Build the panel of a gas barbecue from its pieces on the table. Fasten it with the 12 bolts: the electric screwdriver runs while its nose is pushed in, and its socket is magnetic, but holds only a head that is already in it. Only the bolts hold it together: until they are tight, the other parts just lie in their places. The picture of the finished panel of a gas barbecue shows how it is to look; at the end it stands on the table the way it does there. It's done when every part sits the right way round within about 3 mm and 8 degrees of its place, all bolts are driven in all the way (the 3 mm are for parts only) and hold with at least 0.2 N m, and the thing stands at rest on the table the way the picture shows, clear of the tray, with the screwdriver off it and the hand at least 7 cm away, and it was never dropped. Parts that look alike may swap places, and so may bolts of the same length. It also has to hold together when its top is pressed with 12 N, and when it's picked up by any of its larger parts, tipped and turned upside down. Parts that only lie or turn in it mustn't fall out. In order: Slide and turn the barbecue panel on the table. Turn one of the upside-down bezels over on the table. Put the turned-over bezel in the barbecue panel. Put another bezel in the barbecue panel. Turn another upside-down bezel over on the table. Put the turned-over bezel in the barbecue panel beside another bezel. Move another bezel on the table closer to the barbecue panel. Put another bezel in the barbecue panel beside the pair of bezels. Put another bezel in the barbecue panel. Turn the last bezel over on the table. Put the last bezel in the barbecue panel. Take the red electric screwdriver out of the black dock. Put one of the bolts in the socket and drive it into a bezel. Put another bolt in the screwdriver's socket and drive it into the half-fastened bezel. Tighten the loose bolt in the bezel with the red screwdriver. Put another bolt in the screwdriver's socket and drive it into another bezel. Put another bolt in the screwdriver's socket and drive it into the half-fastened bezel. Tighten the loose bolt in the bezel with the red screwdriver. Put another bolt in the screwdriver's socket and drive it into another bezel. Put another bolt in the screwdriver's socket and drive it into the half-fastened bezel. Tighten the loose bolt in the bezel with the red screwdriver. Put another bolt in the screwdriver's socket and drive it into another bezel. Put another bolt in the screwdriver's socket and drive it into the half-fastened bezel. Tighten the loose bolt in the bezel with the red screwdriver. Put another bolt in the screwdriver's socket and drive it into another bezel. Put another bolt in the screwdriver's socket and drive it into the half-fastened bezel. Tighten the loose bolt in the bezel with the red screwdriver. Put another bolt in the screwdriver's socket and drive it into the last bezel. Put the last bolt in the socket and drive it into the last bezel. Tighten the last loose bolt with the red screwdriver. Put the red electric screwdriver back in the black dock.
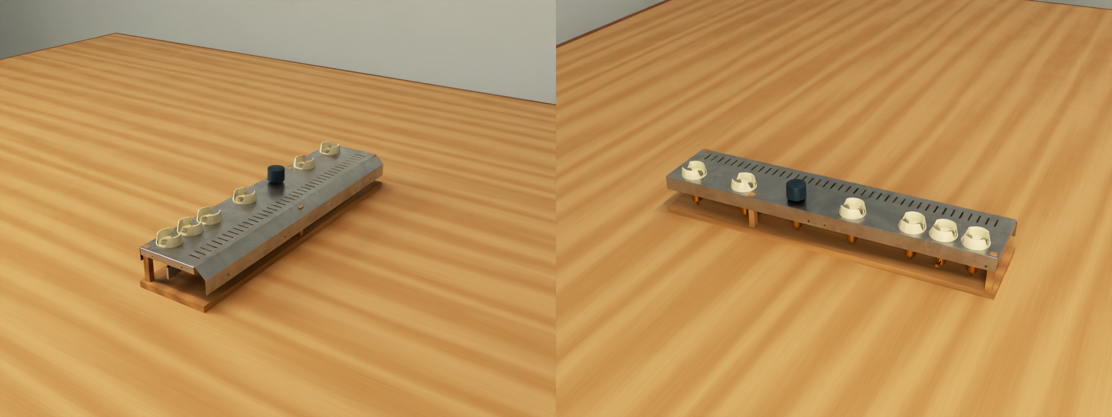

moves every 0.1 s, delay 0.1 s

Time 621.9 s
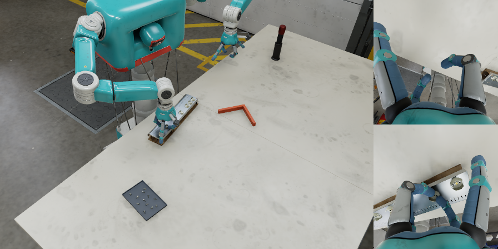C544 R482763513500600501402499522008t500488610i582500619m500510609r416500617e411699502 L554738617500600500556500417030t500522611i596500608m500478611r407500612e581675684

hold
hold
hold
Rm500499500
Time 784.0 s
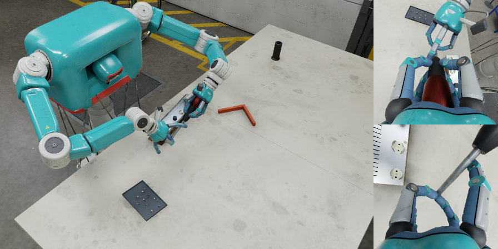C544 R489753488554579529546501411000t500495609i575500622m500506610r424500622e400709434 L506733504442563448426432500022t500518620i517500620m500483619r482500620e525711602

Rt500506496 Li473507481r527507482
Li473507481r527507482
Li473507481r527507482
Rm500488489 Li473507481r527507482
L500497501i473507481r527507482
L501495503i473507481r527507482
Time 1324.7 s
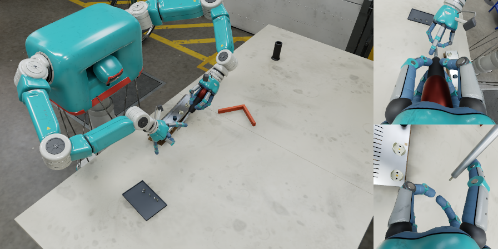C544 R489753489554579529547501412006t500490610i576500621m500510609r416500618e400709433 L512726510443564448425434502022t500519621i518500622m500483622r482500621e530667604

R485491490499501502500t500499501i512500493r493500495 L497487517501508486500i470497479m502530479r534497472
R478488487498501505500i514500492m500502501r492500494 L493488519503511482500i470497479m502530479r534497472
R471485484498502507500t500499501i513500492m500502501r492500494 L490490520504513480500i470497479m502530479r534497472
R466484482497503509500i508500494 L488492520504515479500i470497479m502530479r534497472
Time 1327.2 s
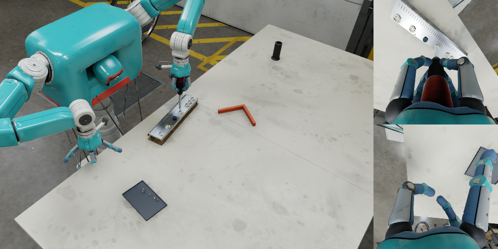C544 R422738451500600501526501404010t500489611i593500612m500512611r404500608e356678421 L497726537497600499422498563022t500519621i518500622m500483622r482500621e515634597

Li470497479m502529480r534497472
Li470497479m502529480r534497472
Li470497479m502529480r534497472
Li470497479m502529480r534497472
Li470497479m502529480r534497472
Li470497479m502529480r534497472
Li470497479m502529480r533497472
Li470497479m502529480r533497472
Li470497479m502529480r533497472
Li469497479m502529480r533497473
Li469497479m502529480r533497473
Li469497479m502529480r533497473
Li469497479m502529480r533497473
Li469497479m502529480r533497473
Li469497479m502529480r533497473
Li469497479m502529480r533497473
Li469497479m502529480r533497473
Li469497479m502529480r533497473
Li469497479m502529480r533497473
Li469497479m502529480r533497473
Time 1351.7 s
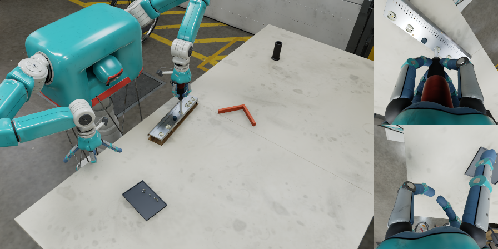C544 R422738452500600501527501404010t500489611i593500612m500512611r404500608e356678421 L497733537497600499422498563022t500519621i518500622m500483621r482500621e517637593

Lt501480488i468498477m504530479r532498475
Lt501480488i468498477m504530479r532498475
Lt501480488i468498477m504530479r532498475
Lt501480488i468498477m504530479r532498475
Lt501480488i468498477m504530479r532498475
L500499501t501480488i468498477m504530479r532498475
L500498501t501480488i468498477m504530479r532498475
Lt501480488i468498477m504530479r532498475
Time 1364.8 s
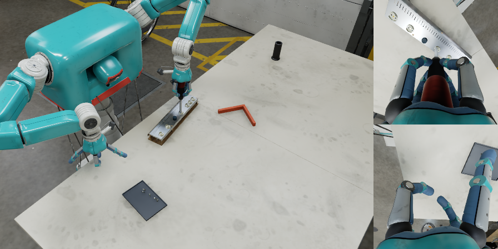C544 R427741449500600501513501401014t500486611i593500612m500513611r404500608e361680421 L498733538495600495422499563022t500519621i518500622m500483621r482500621e517637597

R537516485500525500500t500495500m500505500 L506501512489500506500t501480488i468498477m505530479r531498477
R537518487500525500500t500498500m500502500 L507501513489500507500t501479488i468498477m505530479r531498477
R536520488499524500500t500496500m500505500 L508502512489500507500t501479488i468498477m505530480r531498477e505514537
R535521487499524499500t500499500m500501500 L508503512489500507500t501479488i468498477m505530479r531498477
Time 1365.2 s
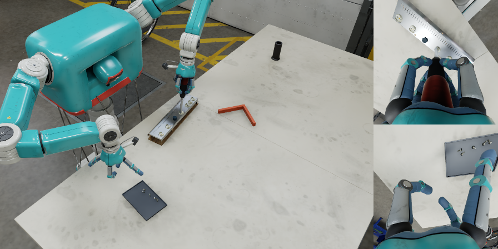C544 R443748443499600501477500403022t500482611i593500612m500517611r404500608e375688421 L500734543487597480422502562022t500519621i518500622m500483621r482500621e521642613

R535522486500524499500t500497500m500503500 L506503511490500506500t501479487i468498477m505530479r531498477
R534523486500523499500 L505503508492500505500t501479487i468498477m505530479r531498477
R531522487499521499500m500502500 L503502505495500503500t501479488i468498477m505530480r531498477
R527520489499518500500 L501501503t501479488i468498477m505530480r531498477
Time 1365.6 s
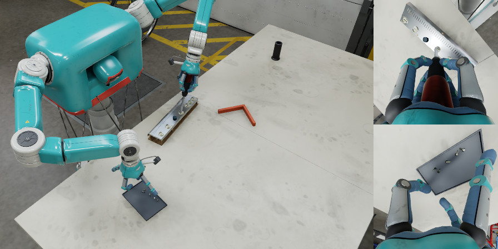C544 R459759437499600501443500418027t500479611i593500612m500520611r404500608e388695425 L503735547478591466422504562022t500519621i518500622m500483621r482500621e522649626

R520515493500513500500 L500499501499500500500t501479487i468498477m505530479r531498477
R513509496500508499500 Lt501479487i468498477m505530479r531498477
R506504498499504499500 L500496500t501479487i468498477m505530479r531498477
L500493501t501479487i468498477m505529479r531498477
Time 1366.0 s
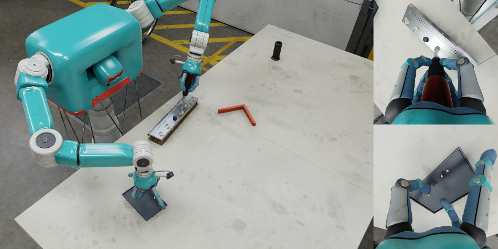C544 R468766433499600501427500431029t500479611i593500612m500521611r404500608e397700429 L504735548476590464422504562022t500519621i518500622m500483621r482500621e521650629

L501488502t501479487i468498477m505530479r531498477
R499498500500500500500 L501484503t501479487i468498477m505530479r531498477
L503480500500500501500t501479487i468498477m505530479r531498477
R500498501 L505477496499501503500t501479487i468498477m505530479r531498477
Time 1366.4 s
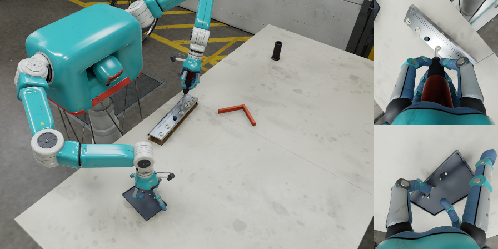C544 R469767433500600500427500432029t500479611i593500612m500521611r404500608e398700429 L504732548477590464422505562022t500519621i518500622m500483621r482500621e520649631

L509477488497501505500t501479487i468498477m505530479r531498477
L512479479495501508500t501479487i468498477m505530479r531498477
R499498500 L515481472494501511500t501479487i468498477m505530479r531498477e509505482
L518484467494502513500t501479487i468498477m505530479r531498477
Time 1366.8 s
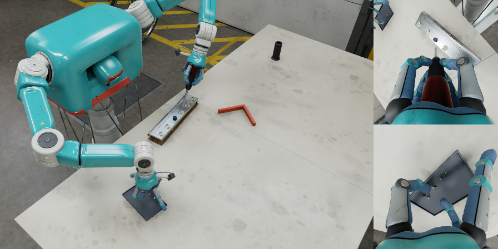C544 R469767433500600500427500432029t500479611i593500612m500521611r404500608e398700429 L508723543469587461422501563022t500519621i518500622m500483621r482500621e521650631

L518487465493502513500t501479487i468498477m505530479r531498477
L517491463492501514500t501479487i468498477m505530479r531498477
L515493465493501513500t501479487i468498477m505530479r531498477
L512496470494501511500t501479487i468498477m505530479r531498477e510529475
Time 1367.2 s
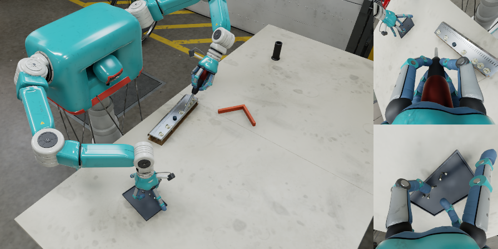C544 R469767433500600500427500432029t500479611i593500612m500521611r404500608e398700429 L516718527451574453425492565022t500519621i518500622m500483621r482500621e526657620

L508498477495501508500t501479487i468498477m505530479r531498477
L505499486496500506500t501479487i468498477m505530479r531498477e505520489
L502496493t501479487i468498477m505530479r531498477
Lt501479487i468498477m505530479r531498477
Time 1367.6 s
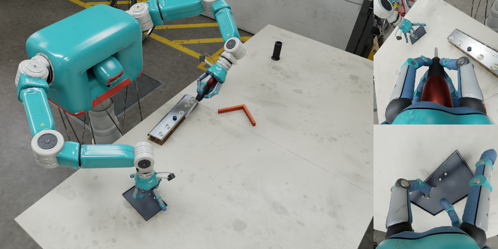C544 R469767433500600500427500432029t500479611i593500612m500521611r404500608e398701429 L520717516441563449427486567022t500519621i518500622m500483621r482500621e530667611

L500498500t501479487i468498477m505530479r531498477
L500498501500500500500t501479487i468498477m505530479r531498477
L500498501t501479487i468498477m505530479r531499477
Lt501479487i468498477m505530479r531499477
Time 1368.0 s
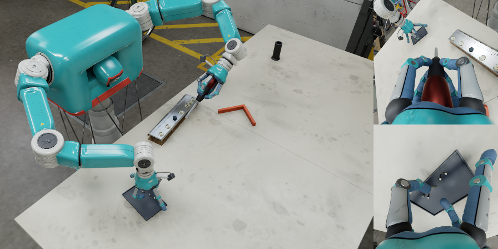C544 R469767433500600500427500432029t500479611i593500612m500521611r404500608e398701429 L520717516441562449427486567022t500519621i518500622m500483621r482500621e530668611

Lt501479487i468498477m505530479r531499477
Lt501479487i468498477m505529479r531499477
Lt501479487i468499477m505529479r531499477
Lt501479487i468499477m505530479r531499477
Lt501479487i468499477m505529479r531499477
Lt501479487i468499477m505529479r531499477
Lt501479487i468499477m505529479r531499477
Lt501479487i468499477m505529479r531499477
Lt501479487i468499477m505529479r531499477
Lt501479487i468499477m505529479r531499477
Lt501479487i468499477m505529479r531499477
Lt501479487i468499477m505529479r531499477
Lt501479487i468499477m505529479r531499477
Lt501479487i468499477m505529479r531499477
Lt501479487i468499477m505529479r531499477
Lt501479487i468499477m505529479r531499477
Lt501479487i468499477m505529479r531499477
Lt501479487i468499477m505529480r531499477
Lt501479487i468499477m505529480r531499477
Lt501479487i468499477m505529479r531499477
Lt501479487i468499477m505529479r531499477
Lt501479487i468499477m505529480r531499477
Lt501479487i468499477m505529480r531499477
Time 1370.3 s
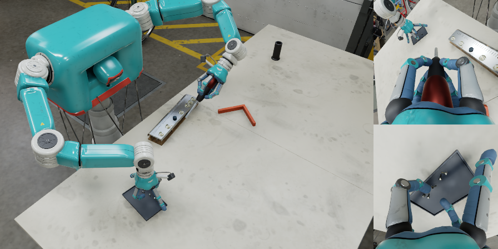C544 R469767433500600500427500432029t500479611i593500612m500521611r404500608e398701429 L520717516441562449427486567022t500519621i518500622m500483621r482500621e530668611

Lt501479487i468499477m505529480r531499477
Lt501479487i468499477m505529479r531499477
R499501501 Lt501479487i468499477m505529479r531499477
R499507501 Lt501479487i468499477m505529480r531499477
R498511500 Lt501479487i468499477m505529480r531499477
R498510500 Lt501479487i468499477m505529480r531499477
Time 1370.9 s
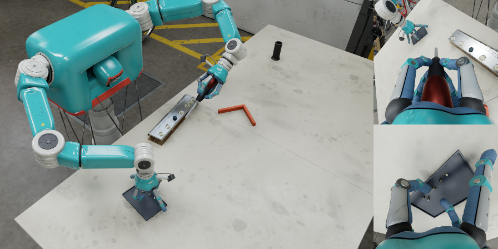C544 R469769433500600500427500432029t500479611i593500612m500521611r404500608e398702429 L520717516441562449427486567022t500519621i518500622m500483621r482500621e530668611

R499507500t500502499m500498499 Lt501479487i468499477m505529480r531499477
R500503501t500505498i502500498m500494497r501500502 Lt501479487i468499477m505529480r531499477
R499502500t500506497i499500501m500490495r504500503 Lt501479487i468499477m505529480r531499477
R499502499t500507496i497500503m500488493r505500504 Lt501479487i468499477m505529480r531499477
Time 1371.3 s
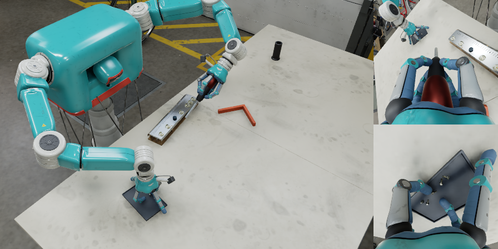C544 R469772433500600500427500432022t500483609i592500612m500518609r404500609e398703430 L520717516441562449427486567022t500519621i518500622m500483621r482500621e530668611

R497501499t500506497i496500503m500490494r505500504 Lt501479487i468499477m505529480r531499477
R496500498t500505499i495500504m500493497r505500504 Lt501479487i468499477m505529480r531499477
R494500496t500504500r505500504 Lt501479487i468499477m505529480r531499477
R493500496t500495505i504500496m500508507r496500497 Lt501479487i468499477m505529480r531499477
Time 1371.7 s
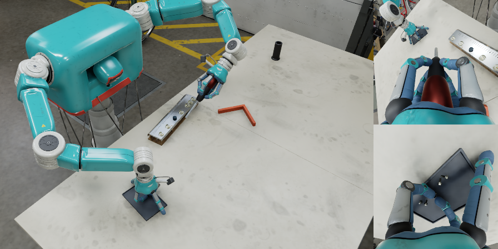C544 R468773432500600500427500432003t500490606i590500614m500507604r410500613e397703429 L520717516441562449427486567022t500519621i518500622m500483621r482500621e530668611

R494498497t500493505i506500495m500511507r495500496 Lt501479487i468499477m505529480r531499477
R497496499t500493505i506500494m500510507r494500495 Lt501479487i468499477m505529480r531499477
R500493501t500498503m500501502 Lt501479487i468499477m505529480r531499477
R502489503t500504499i499500501m500494498r501500500 Lt501479487i468499477m505529480r531499477
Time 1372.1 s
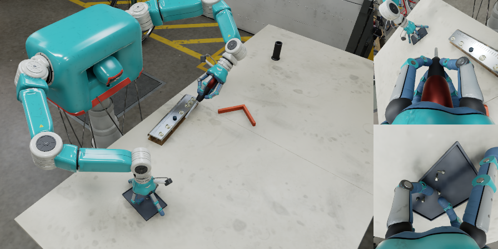C544 R467772431500600500427500432018t500484611i596500609m500516611r405500610e396703429 L520717516441562449427486567022t500519621i518500622m500483621r482500621e530668611

R501487505t500507496i497500503m500489494r505500504 Lt501479487i468499477m505529480r531499477
R498488508t500508495i495500504m500487492r505500504 Lt501479487i468499477m505529480r531499477
R497491509t500507496i494500505r505500504 Lt501479487i468499477m505529480r531499477
Rt500505498i494500504m500493497r505500504 Lt501479487i468499477m505529480r531499477
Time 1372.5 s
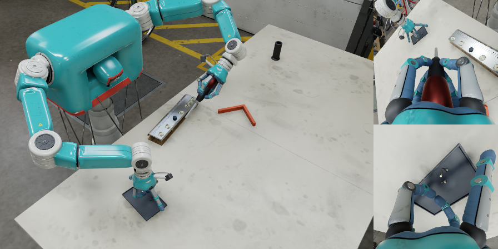C544 R467768434500600500427500432000t500492607i591500613m500504605r409500612e396701428 L520717516441562449427486567022t500519621i518500622m500483621r482500621e530668611

R499497502t500504499i495500503r506500504 Lt501479487i468499477m505529480r531499477
Rt500504499i496500503m500495498r506500504 Lt501479487i468499477m505529480r531499477
Rt500505498i494500503m500494497r506500504 Lt501479487i468499477m505529480r531499477
Rt500504499i495500503m500495498r506500503 Lt501479487i468499477m505529480r531499477
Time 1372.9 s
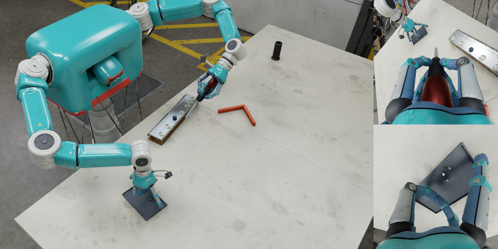C544 R467767435500600500427500432000t500494608i585500617m500504606r415500617e396701428 L520717516441562449427486567022t500519621i518500622m500483621r482500621e530668611

R499499500t500497503i512500490m500505504r489500492 Lt501479487i468499477m505529480r531499477
Rt500497503i515500489m500505504r489500492 Lt501479487i468499477m505529480r531499477
Ri511500492r489500492 Lt501479487i468499477m505529480r531499477
Ri505500496r494500495 Lt501479487i468499477m505529480r531499477
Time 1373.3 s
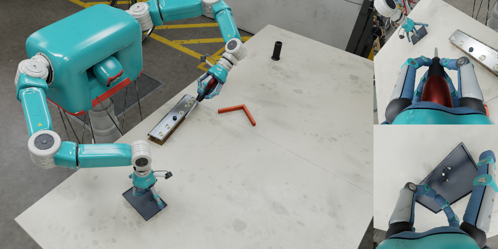C544 R467767435500600500427500432002t500492611i593500611m500507610r409500612e396701428 L520717516441562449427486567022t500519621i518500622m500483621r482500621e530668611

Ri502500498 Lt501479487i468499477m505529480r531499477
Lt501479487i468499477m505529480r531499477
Lt501479487i468499477m505529480r531499477
Lt501479487i468499477m505529480r531499477
Lt501479487i468499477m505529480r531499477
Lt501479487i468499477m505529480r531499477
Lt501479487i468499477m505529480r531499477
Lt501479487i468499477m505529480r531499477
Lt501479487i468499477m505529480r531499477
Lt501479487i468499477m505529480r531499477
Lt501479487i468499477m505529480r531499477
